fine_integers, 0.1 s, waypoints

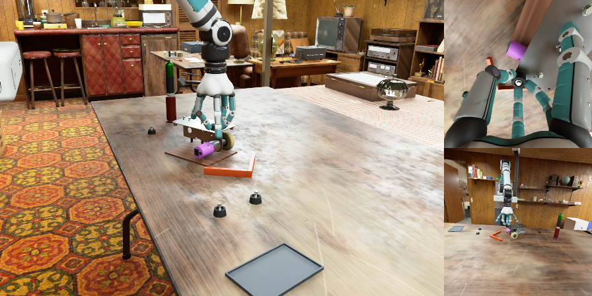R 640 121 118, 0 0 -100, 100 -1 0, 23, tips 0 -19 147, 98 -31 141, 12 17 147, -11 16 146, -98 -32 141. Base. Camera 230 -858 437, 38 86 -35, 92 -40 0
63997,12051,11793,-22283,-22095,26,2339,0,-1931,14664,9752,-3149,14101,1195,1673,14673,-1099,1577,14650,-9794,-3172,14067,0,0,0

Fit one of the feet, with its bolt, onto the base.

63965,12091,11280,-22302,-22124,124,961,0,-1573,14483,9745,-3144,14108,979,1341,14504,-915,1245,14472,-9763,-3156,14088,5,-21,2
